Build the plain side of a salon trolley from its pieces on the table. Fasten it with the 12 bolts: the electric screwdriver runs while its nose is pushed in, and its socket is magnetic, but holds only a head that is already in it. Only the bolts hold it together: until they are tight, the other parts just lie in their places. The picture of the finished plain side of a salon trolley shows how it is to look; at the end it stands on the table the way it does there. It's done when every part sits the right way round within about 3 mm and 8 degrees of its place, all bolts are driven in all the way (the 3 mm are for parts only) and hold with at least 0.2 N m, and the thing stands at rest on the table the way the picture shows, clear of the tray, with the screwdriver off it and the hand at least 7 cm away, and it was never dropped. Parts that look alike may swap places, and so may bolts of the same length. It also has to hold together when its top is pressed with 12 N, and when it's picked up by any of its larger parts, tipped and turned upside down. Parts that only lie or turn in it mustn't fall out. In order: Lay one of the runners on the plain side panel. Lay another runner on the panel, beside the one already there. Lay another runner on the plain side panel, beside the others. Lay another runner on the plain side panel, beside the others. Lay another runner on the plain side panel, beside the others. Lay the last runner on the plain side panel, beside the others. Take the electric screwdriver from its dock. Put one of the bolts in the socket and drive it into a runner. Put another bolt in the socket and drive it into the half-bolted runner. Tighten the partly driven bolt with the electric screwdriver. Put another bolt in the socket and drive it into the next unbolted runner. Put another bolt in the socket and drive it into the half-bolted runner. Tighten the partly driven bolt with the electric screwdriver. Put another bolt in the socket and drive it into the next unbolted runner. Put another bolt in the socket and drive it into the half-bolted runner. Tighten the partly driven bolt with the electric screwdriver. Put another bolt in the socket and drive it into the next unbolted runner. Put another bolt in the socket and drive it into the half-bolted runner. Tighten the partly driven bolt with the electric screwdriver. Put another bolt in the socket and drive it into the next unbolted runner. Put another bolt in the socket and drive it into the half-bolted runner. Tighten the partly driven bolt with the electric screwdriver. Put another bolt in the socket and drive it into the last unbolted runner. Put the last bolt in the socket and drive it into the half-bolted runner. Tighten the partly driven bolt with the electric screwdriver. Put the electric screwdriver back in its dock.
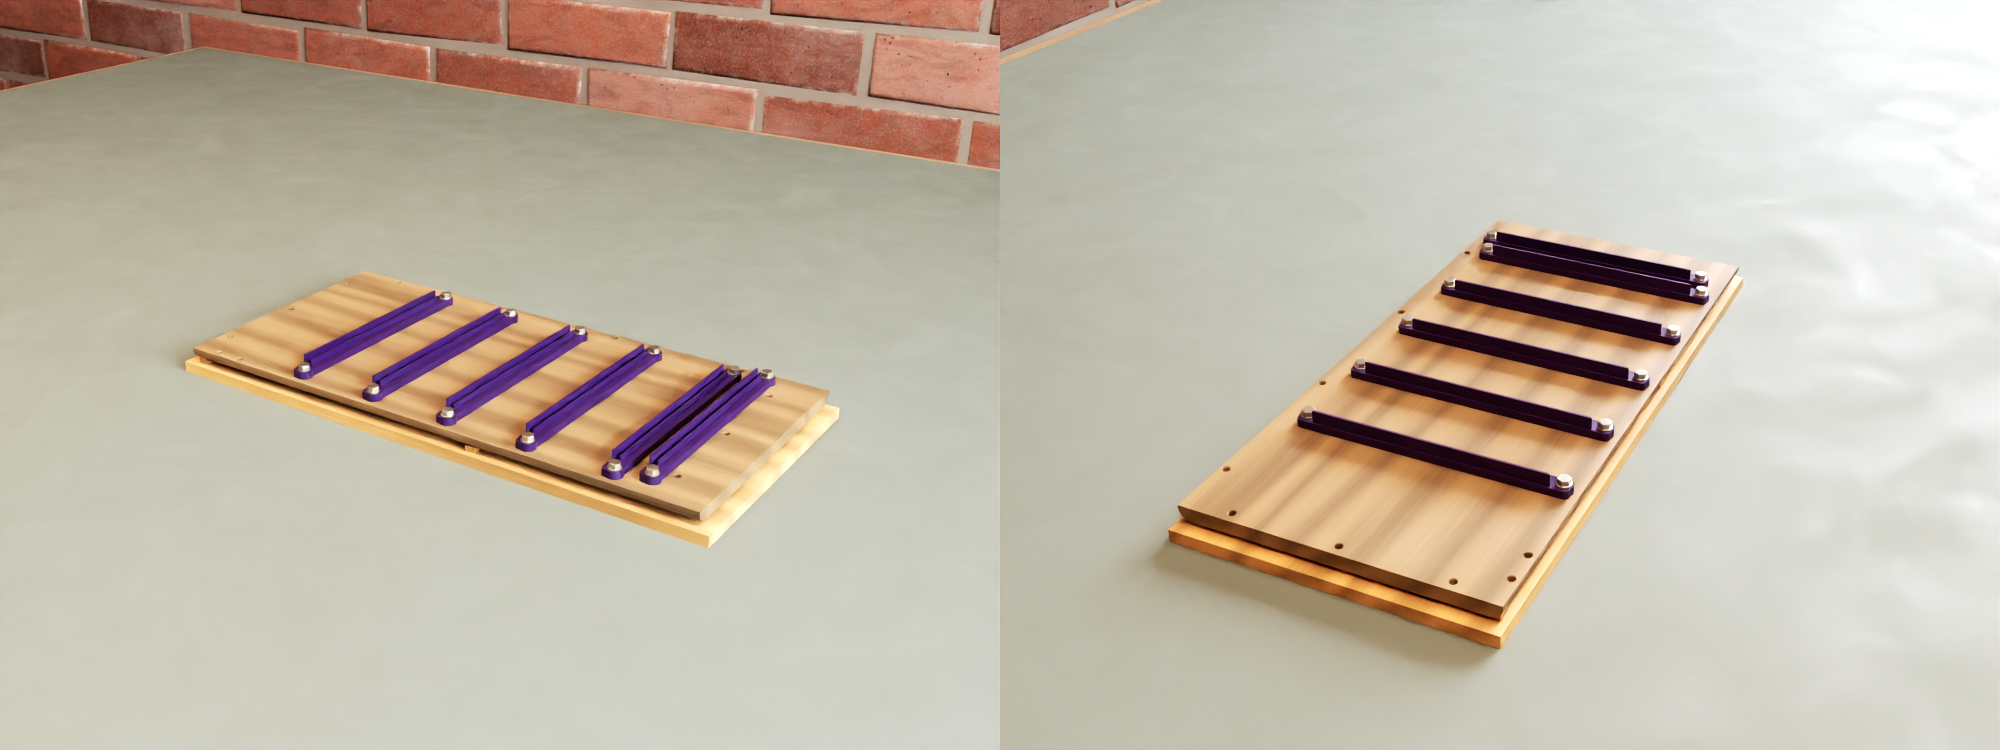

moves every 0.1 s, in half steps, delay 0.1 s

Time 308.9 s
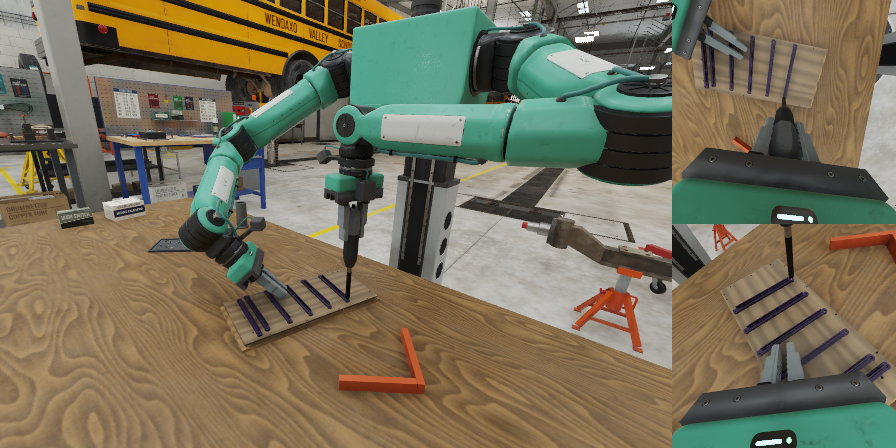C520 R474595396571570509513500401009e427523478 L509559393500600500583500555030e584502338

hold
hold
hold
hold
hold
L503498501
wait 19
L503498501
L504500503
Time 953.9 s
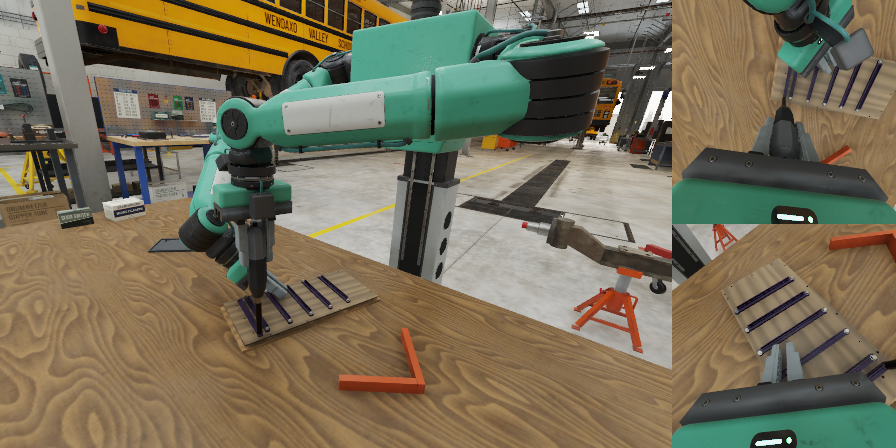C520 R474595396571570509513500401008e425521477 L468560364499600499583501555030e558492343

hold
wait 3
L501492502
L502478499
L502462499
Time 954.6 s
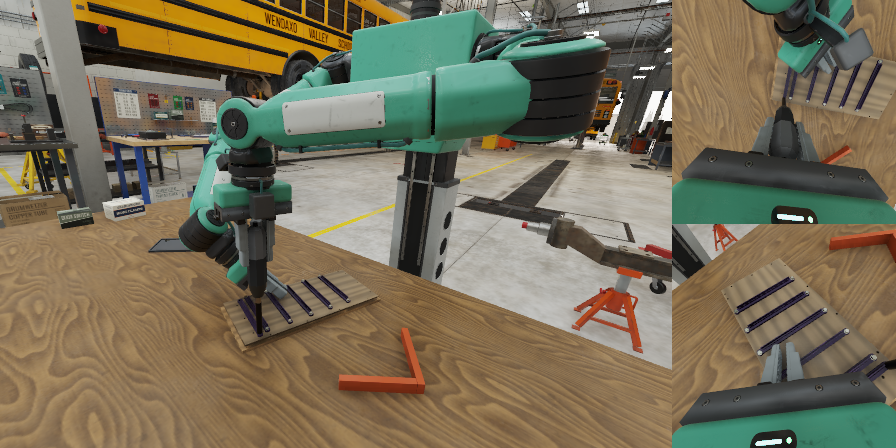C520 R474595396571570509513500401008e425521477 L468560364499600499583501555030e558492343

L502450499
L503450501
L503458501
R503500501 L503472501
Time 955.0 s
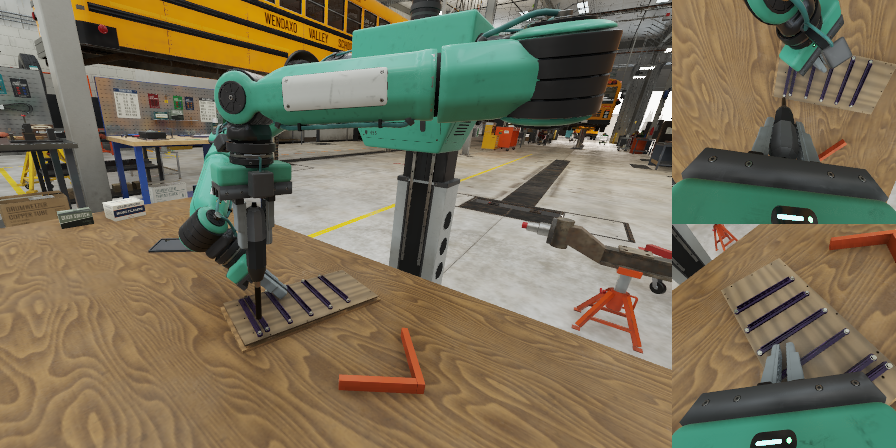C520 R474595396571570509513500401008e425521477 L468551364500600499583501555030e558487342

R501482502
R495460507504504503500
R475446523511512508500
R455452539518520514500
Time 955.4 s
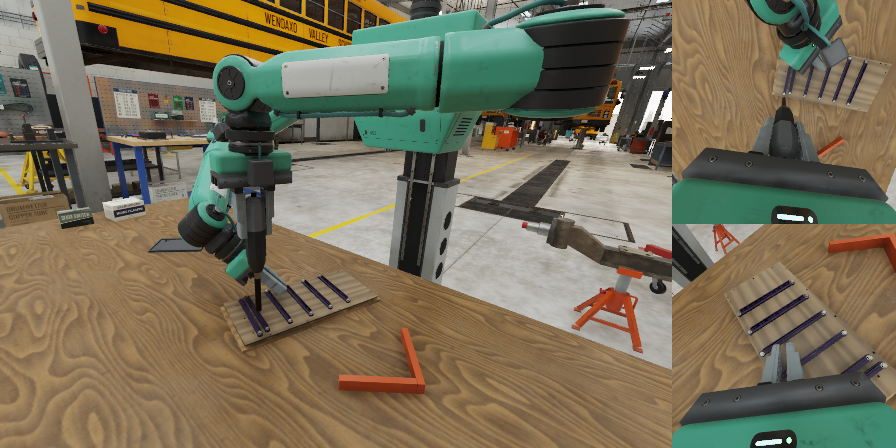C520 R472590397570571509511502401008e421517480 L468548364500600500583501555030e558486341

R437474554524528517500
R427494561527534518500
R424500563527538520500
R425500560526538521500 L503496501
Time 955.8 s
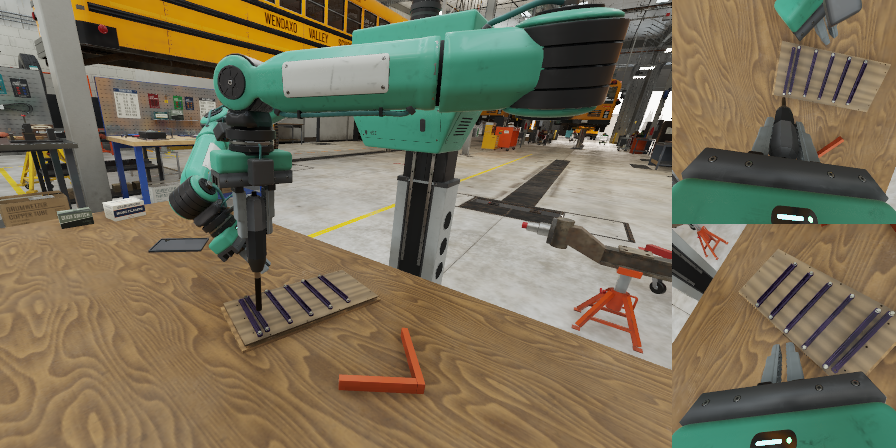C520 R458585409561579508486520403008e413509494 L468548364500600499583501555030e558486341

R427500560526538521500
R427498557523538520500e480464547
R426498558521540521500
R424498559521542521500
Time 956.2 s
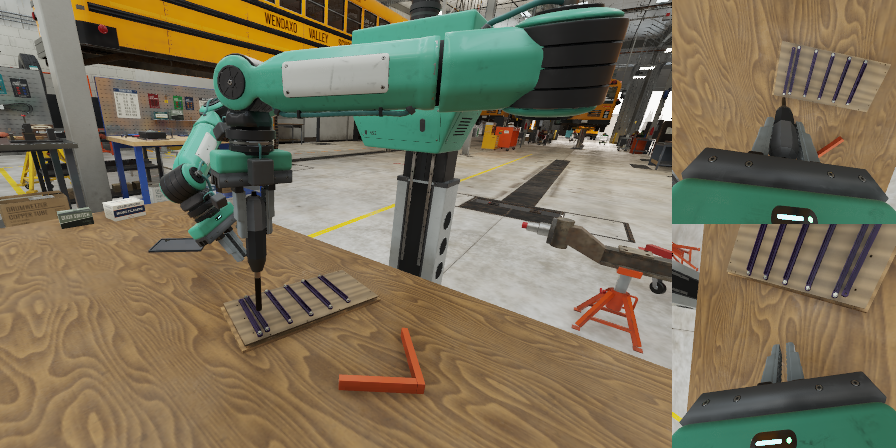C520 R443586421552585507458532415008e409503503 L468547364500600499583501555030e558486341

R426498558520542519500
R426498558518542518500
R425496560516542519500
R425496560516542519500
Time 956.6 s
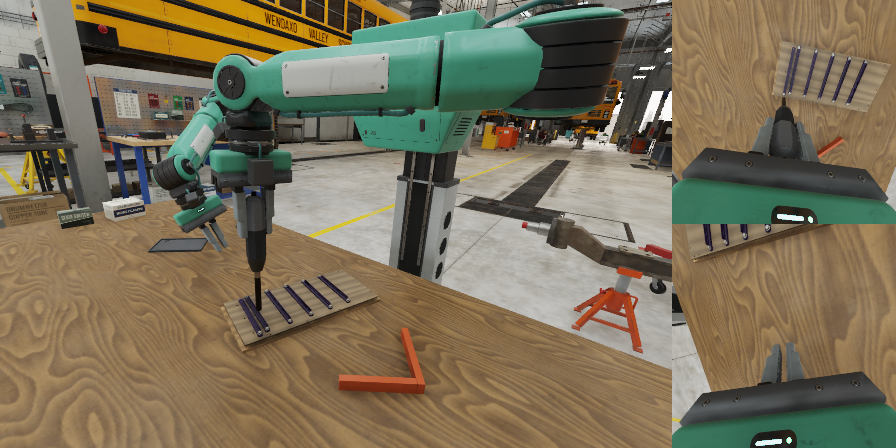C520 R426586434541591505429535439008e407496516 L468547364500600499583501555030e558486341

R425494560516544519500
R425494560514546520500e500474542
R427498561511546519500
R425500560510546520500
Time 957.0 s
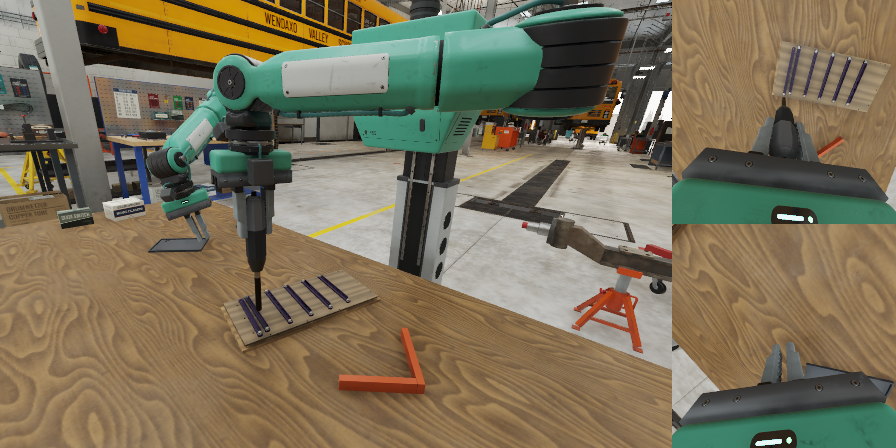C520 R409585447529596504409529471008e407491528 L468547364500600499583501555030e558486341

R426498562509544518500
R425494560507544519500
R422494559505546520500
R422492559504548518500
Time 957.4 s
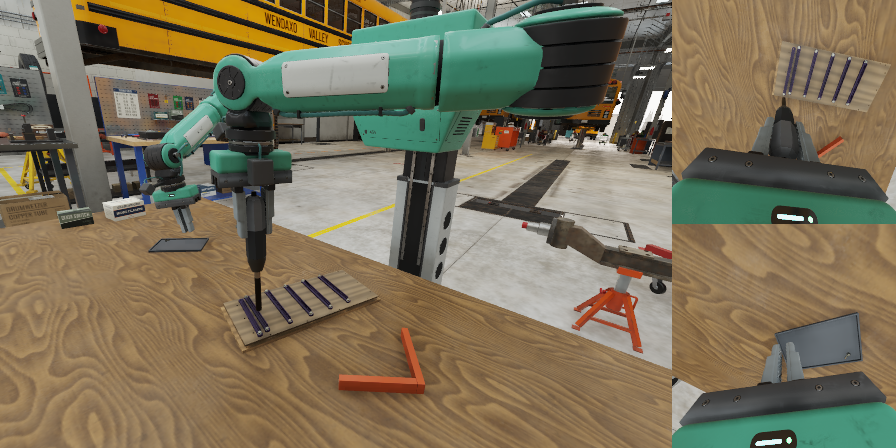C520 R389585462515599502402515511008e409486541 L468548364500600499583501555030e558486341

R425492560501548517500
R433504554501542515500
R447528543500534513500e500502500
R465544528500522509500
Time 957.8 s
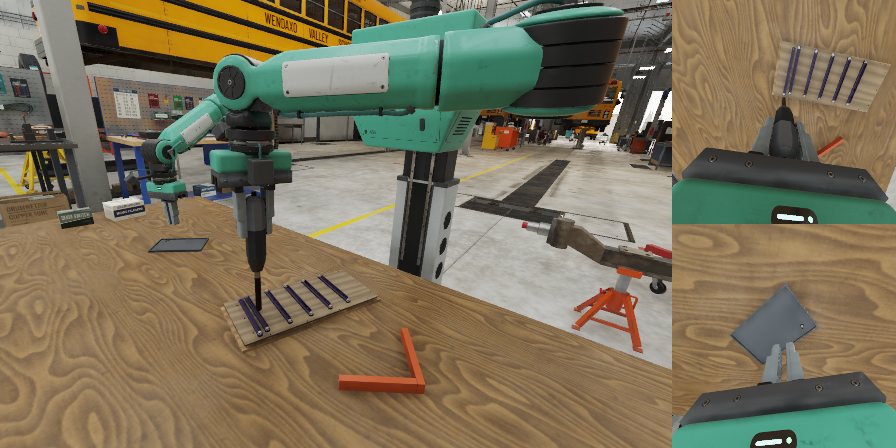C520 R373586475504600500410503544008e410485546 L468547364500600499583501555030e559486341

R487540511500510504500
R502528504
R504512500
hold
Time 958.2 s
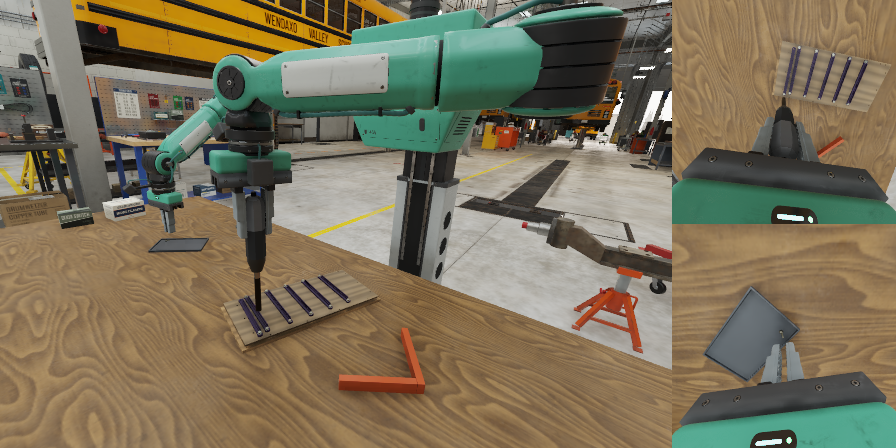C520 R369594477501600500414501550008e410487544 L468548364500600499583501555030e559486341

hold
hold
hold
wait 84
R501498497500492500500
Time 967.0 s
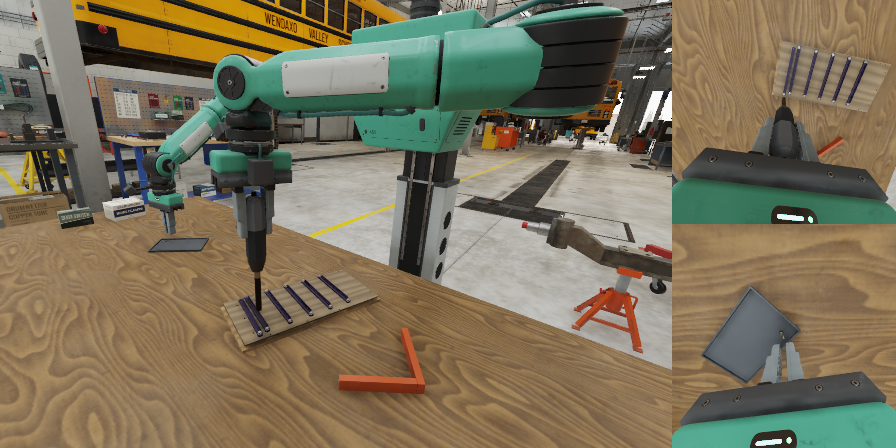C520 R370594477501600500413501550008e410487544 L468548364500600499583501555030e558486341

R499502494500482500500
R497508490501468502500
R496510487499452503505
R496512487498452501500
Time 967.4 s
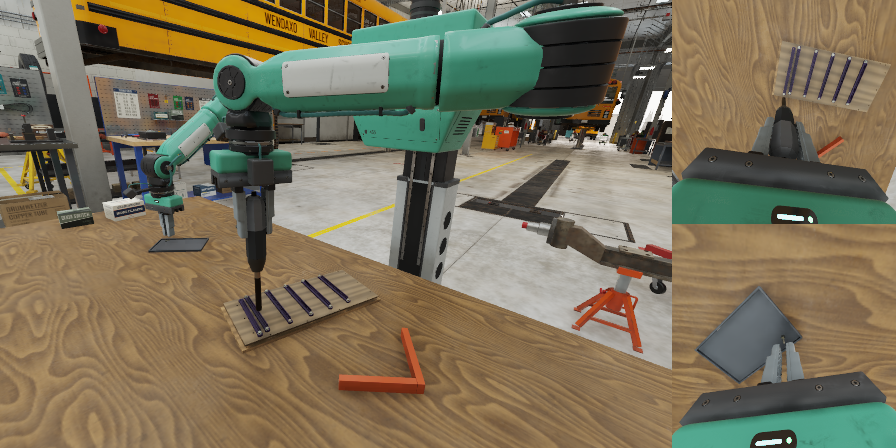C520 R369596476500600500406500533008e410488542 L468548364500600499583501555030e558486341

R496514491500466500500
R499514494500482500500
R501512497
R502506499
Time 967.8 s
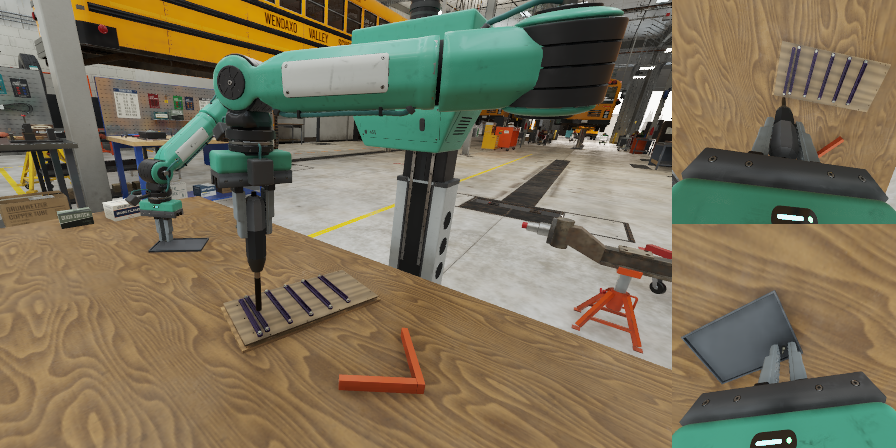C520 R367600474500600500401500511013e409491538 L468548364500600499583501555030e558486341

R503500501501500502487
hold
hold
hold
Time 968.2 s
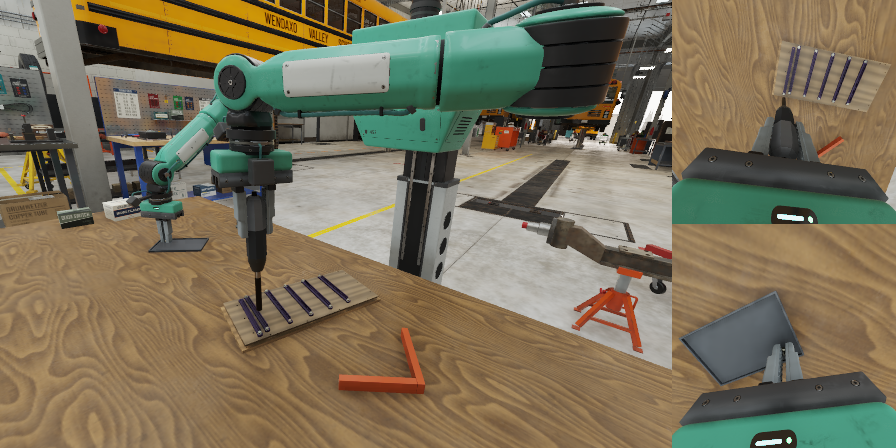C520 R368600474500600500401500511006e409491538 L468548364500600499583501555030e558486341

hold
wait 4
R502492499
R505482496
R511482490
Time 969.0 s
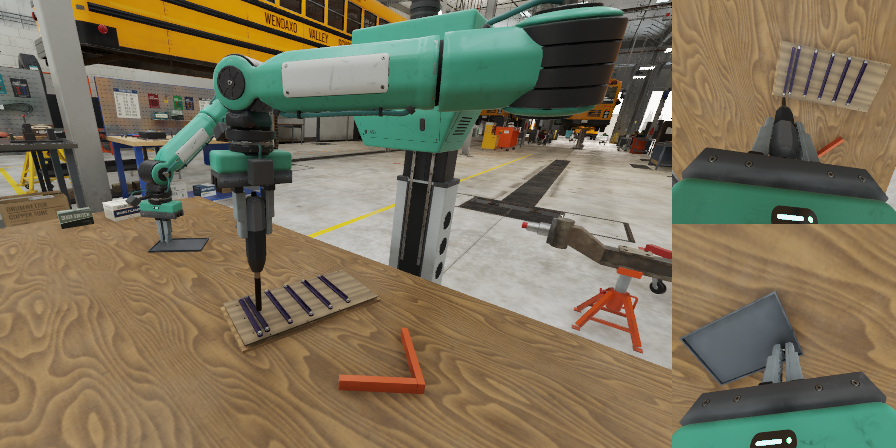C520 R368599473500600500401500511006e409490539 L468548364500600499583501555030e558486341

R518492482
R516502483
R509508491
R504508498
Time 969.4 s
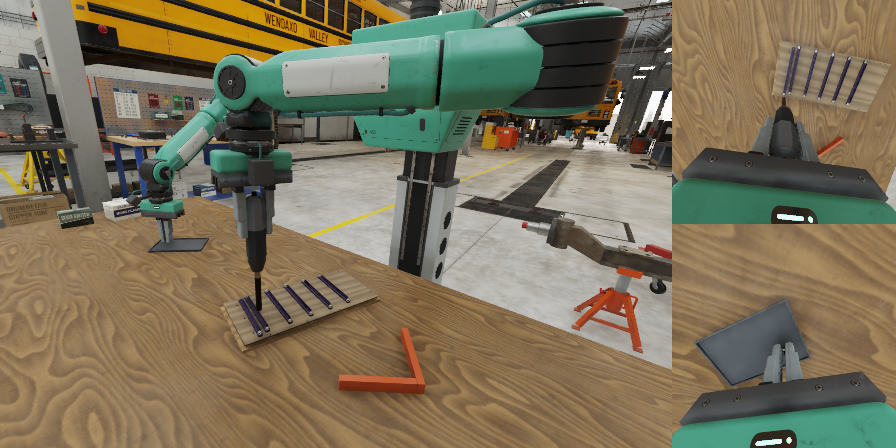C520 R370599470500600500401500511006e409491538 L468548364500600499583501555030e559486341

R503502501500500500516
hold
hold
hold
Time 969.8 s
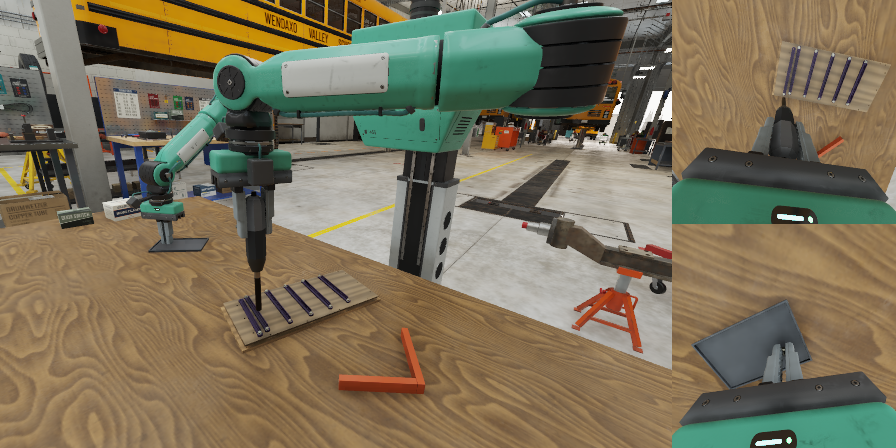C520 R370600470500600500401500511006e409491537 L468548364500600499583501555030e558486341

hold
hold
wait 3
R503488501500502500500
R504476503500508500500
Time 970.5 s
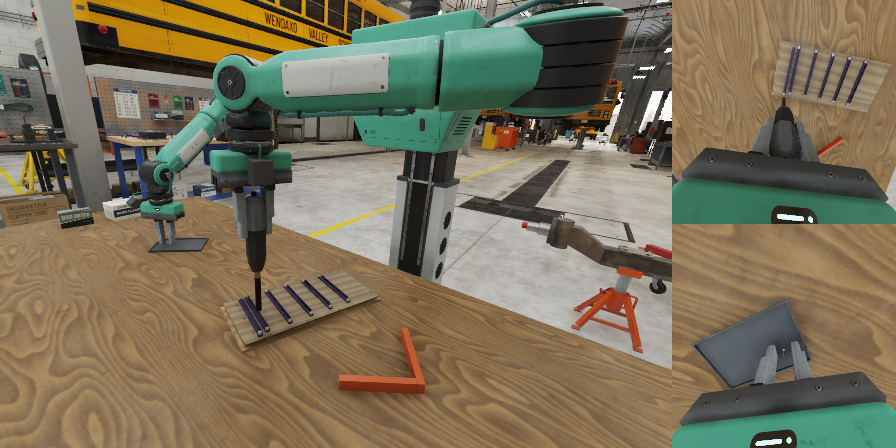C520 R370600470500600500401500511022e409491537 L468548364500600499583501555030e558486341

R509472509498528501500
R513476518498552501487
R513482518500554500500
R511488513500540500500e500492504
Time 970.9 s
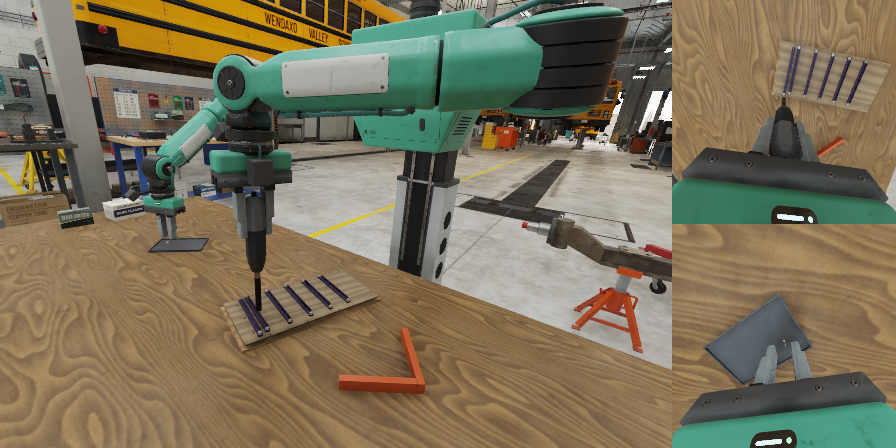C520 R371595472500600499405500532021e410489541 L468548364500600499583501555030e558486341

R507494505500522500500
R504496503500508500500
hold
hold
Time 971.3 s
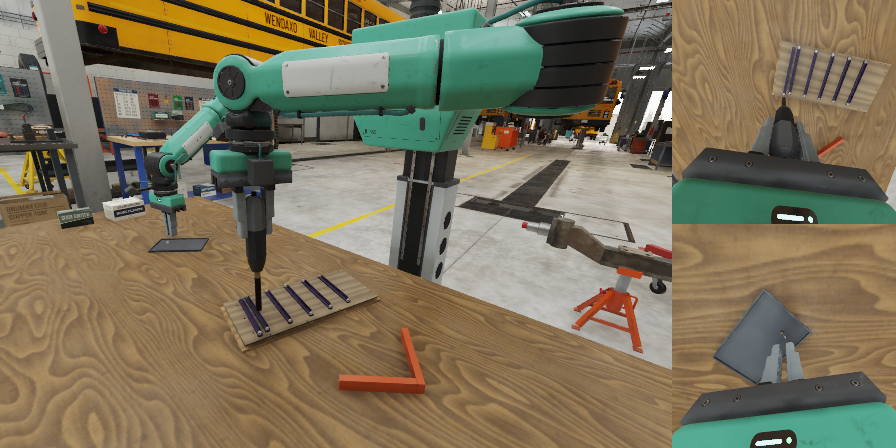C520 R373594474500600500414500550008e410487543 L468548364500600499583501555030e558486341

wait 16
R502498499500498500500 L504494503
R499504498500488500500 L504490513
R496512497500478500500 L506482531
R496518497500476500500 L510474553
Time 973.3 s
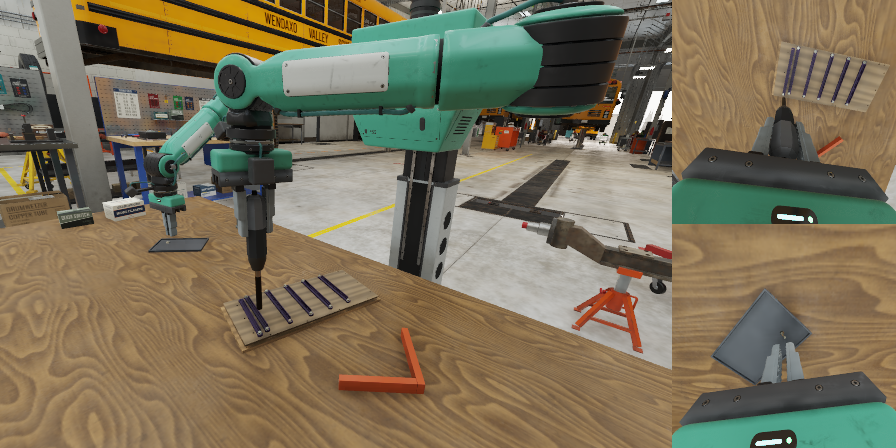C520 R372595474500600500412500547008e410488542 L468547365500600499583501555030e558485341

R498520496500480500500 L511468570
R500518500500488500500 L511464574
R503512501 L513464574
R503504501 L514464575
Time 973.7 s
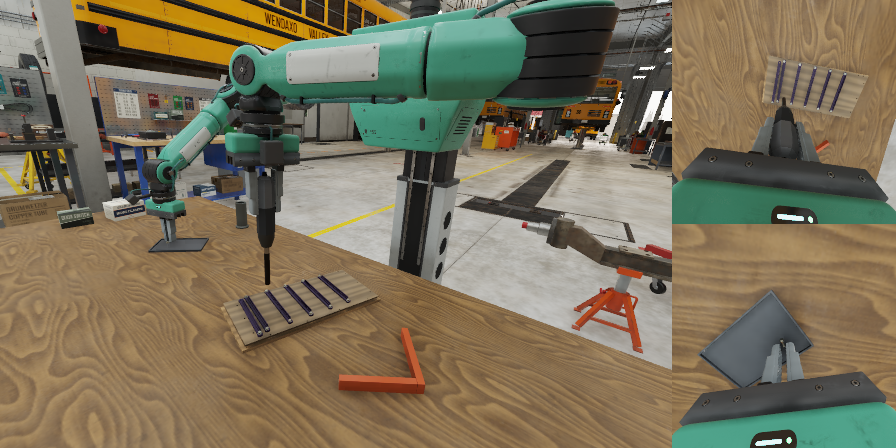C520 R371599473501600500406501534008e410490539 L469541379499600499583501555030e556483342

R502500499500500500492 L514464575
L511464570
L510470562
L509478547502500499500
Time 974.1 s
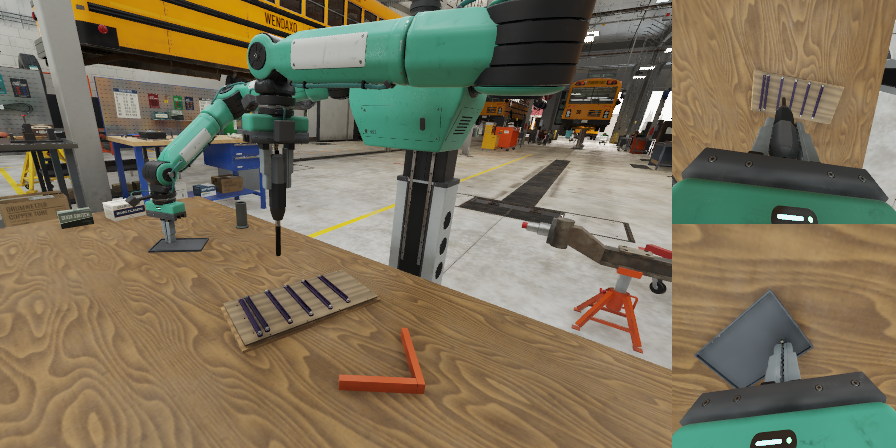C520 R371600473501600500406501533002e409491539 L472534395499600499583501555030e550481345

L508484530
L504490513
R504496500 L504496503
R504480500
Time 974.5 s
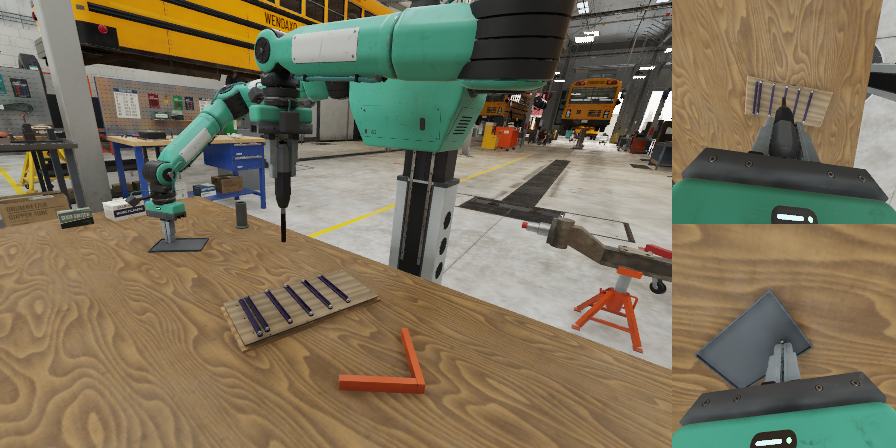C520 R371600473501600500406501533002e409491539 L473531402500600500583500555030e548480346

R505458497500498500500
R526442485501488493500
R550440470500474482500
R569460454500462473500
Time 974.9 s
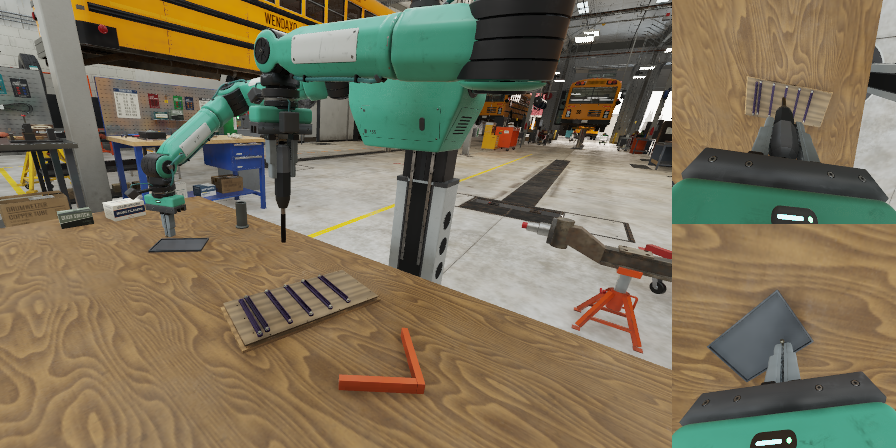C520 R373593472503600500404503529002e410488541 L473531402500600500583500555030e548480346

R581484446500456467500
R587492441495454467500e488516446
R590490442493454466500
R590488443490454465500
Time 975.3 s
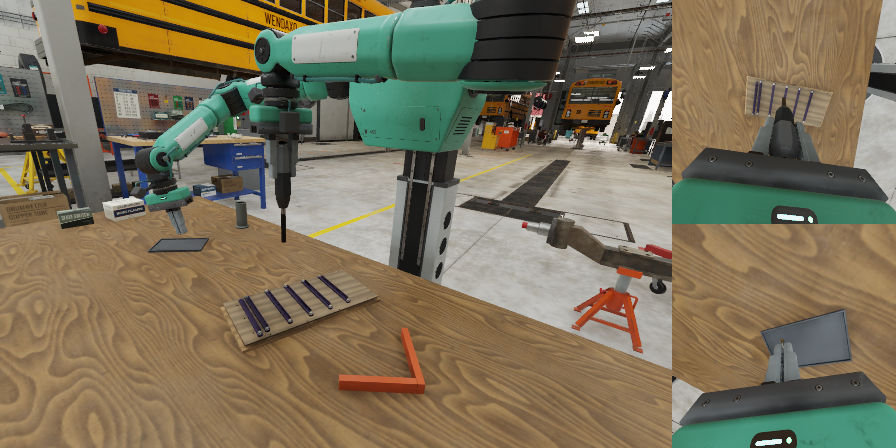C520 R389588460525597503403525498002e408489534 L473531402500600500583500555030e548480346

R591490445487454464500
R591492445483456464500
R590492443480458463500
R590490442477460462500
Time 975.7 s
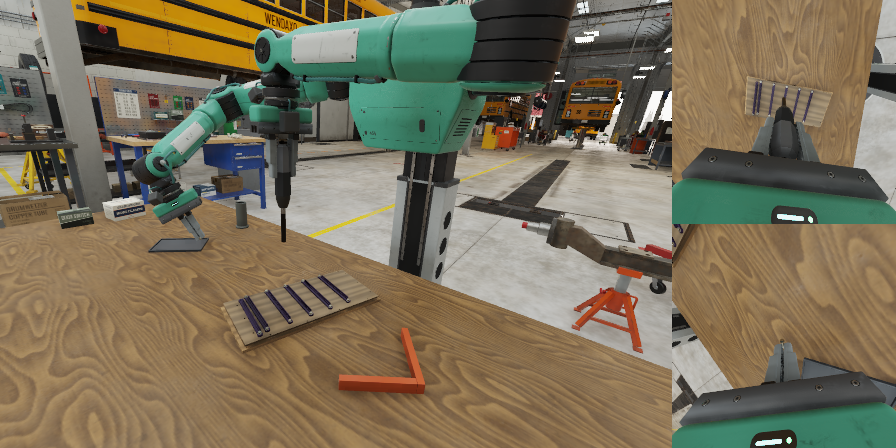C520 R409586448548587506420547462002e407494524 L473531402500600500583500555030e548480346

R590488442477462462500
R587488441474464464500e512536437
R585488442471466463500
R585484442468468462500
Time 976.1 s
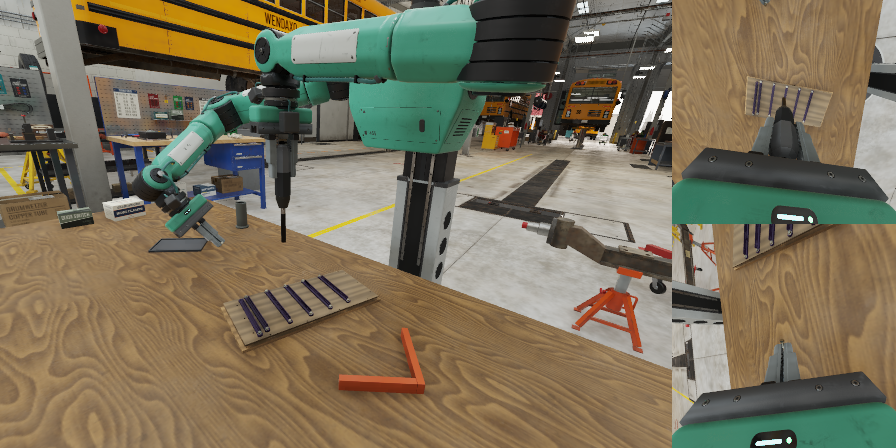C520 R430584433571570509455555429002e410505508 L473531402500600500583500555030e548480346

R586484443467470463500
R583486442464474462500
R584488444464476462500
R584488444464478462500
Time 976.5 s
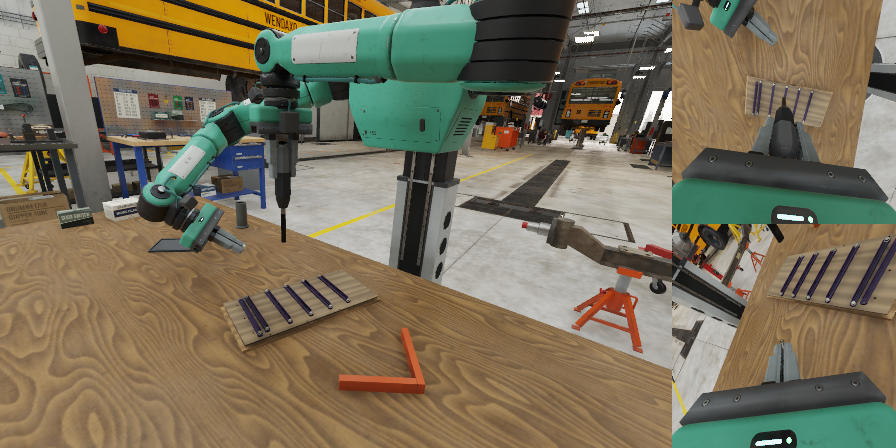C520 R446581421585552511484544412002e414513499 L473531402500600500583500555030e547480346

R581486443461482461500
R580486444461484461500e546546438
R575486449463488464500
R560490463472492474500
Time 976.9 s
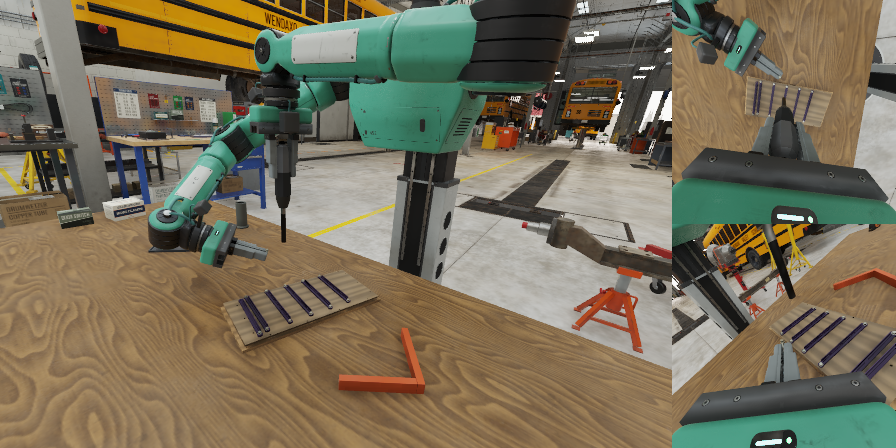C520 R466578407596525513510513401002e425526483 L473531402500600500583500555030e547480346

R539494479481496484500
R518496491
R506498499497500499500
hold
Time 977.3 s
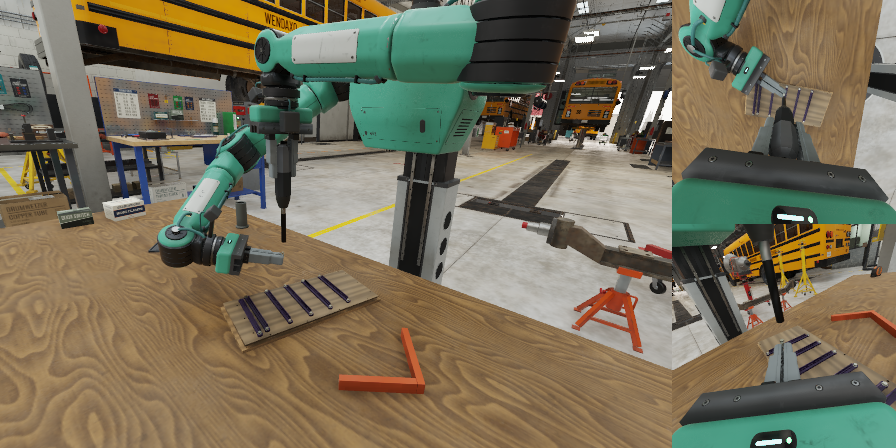C520 R473577403598517513513500401002e429529480 L473531402500600500583500555030e547480346

hold
L503496501
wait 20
L499506503
L496520506
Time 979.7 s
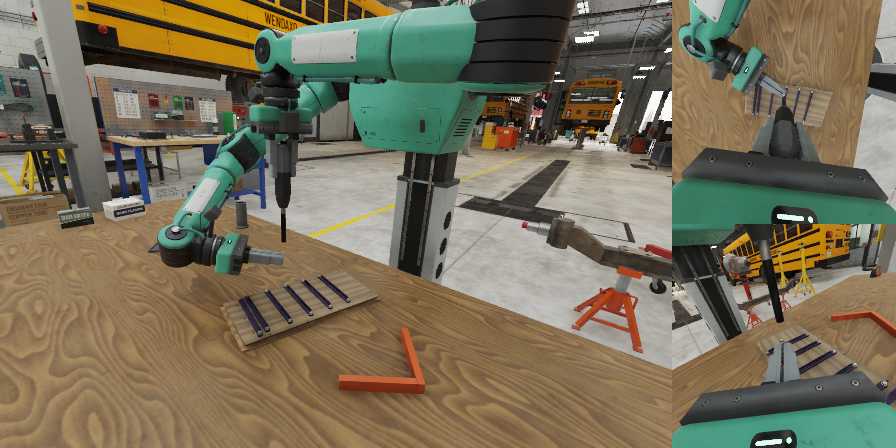C520 R472577403598517513513500401002e429529480 L473531402500600500583500555030e547481347

L498526505
L500522504
R502496499 L502516504
L503508501
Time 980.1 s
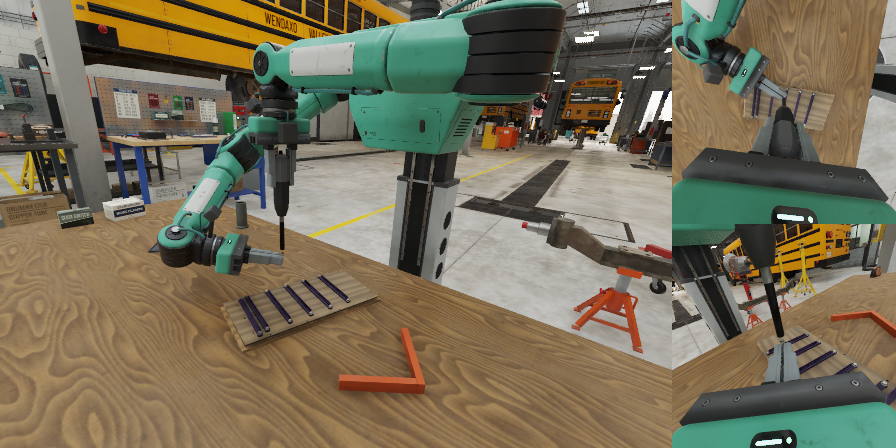C520 R472577403598517513513500401002e429529480 L472537403500600500583500555030e546484347

hold
L502500499
hold
L504500500
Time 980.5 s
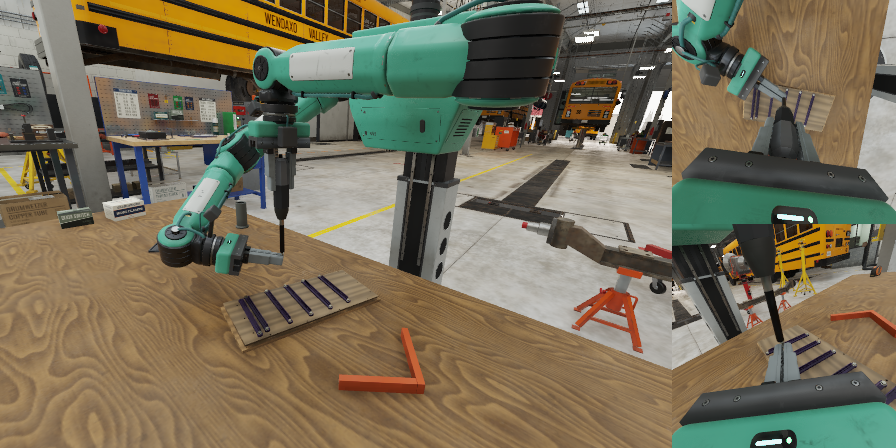C520 R472577402598517513513500401002e429529480 L472537403500600500583500555030e546484347

L507500501498494501500
L508500503500488500500
L504500505500478500500
R503496501 L500500504500468500500
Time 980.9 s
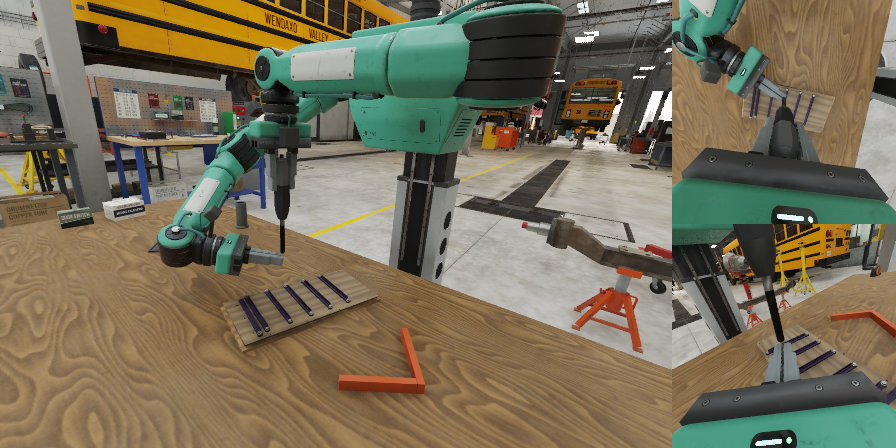C520 R472577402598518513513500401002e429529480 L472537403499600500579501561030e547484347

L499500503500462500500
L497500499500460500500
L499500498500460500500
L503500496501460502500
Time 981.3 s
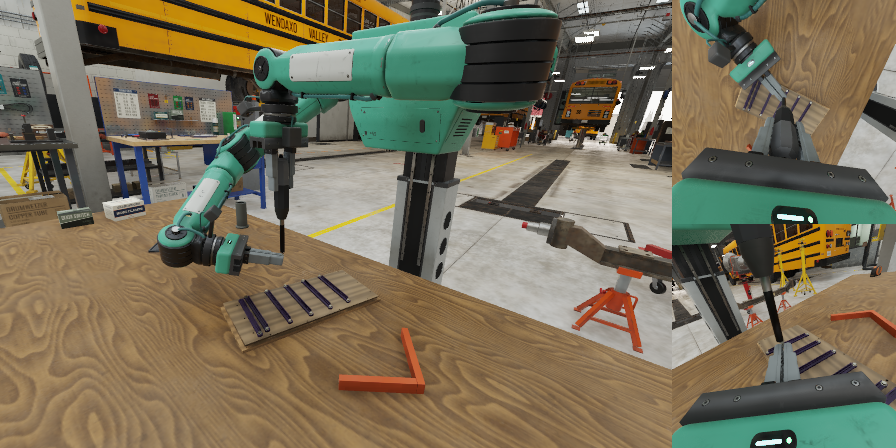C520 R472577402598517513513500401002e429529480 L471538403500600500559500581030e546485348

L504500498501464502500
L504500500500472500500
L504500503498502501500
L504500503500536500500
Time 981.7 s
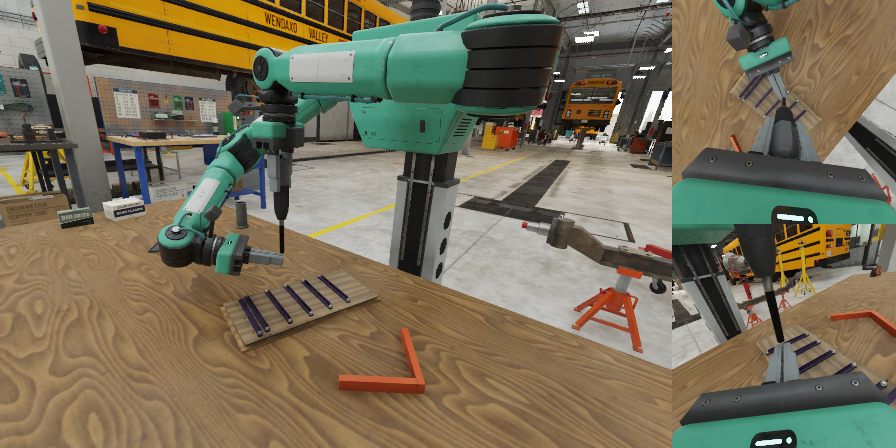C520 R473578402598518513513500401001e429529480 L472538403500600500539500592030e547486348

L504498503500558500500
L504498503500566500500
L504500503500568500500
L504500503500568500500
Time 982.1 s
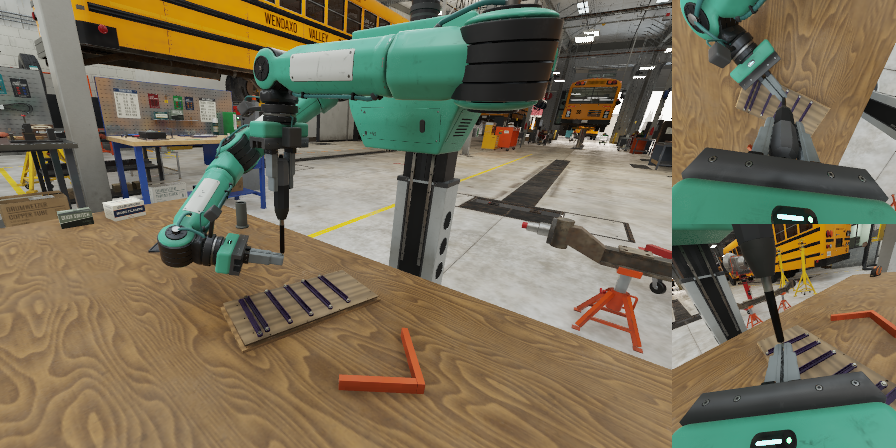C520 R472577402598517513513500401002e429529480 L472538403500600500570501571030e546484347

L503500501500568500500
L503498501500568500500
L503498501501564502500
L504500503501560502500
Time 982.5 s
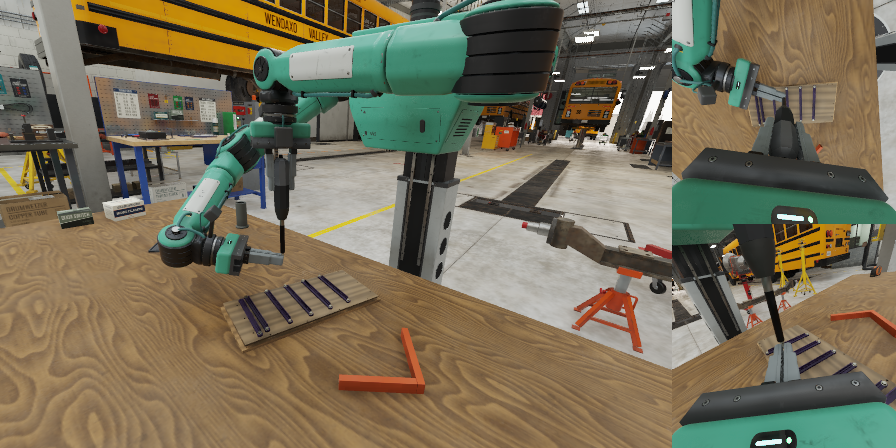C520 R472577402598517513513500401002e429529480 L472538403500600499598500520030e546482347

L504500503500536500500
L503500501500504500500
L503500501503482501500
L503500501501472502500
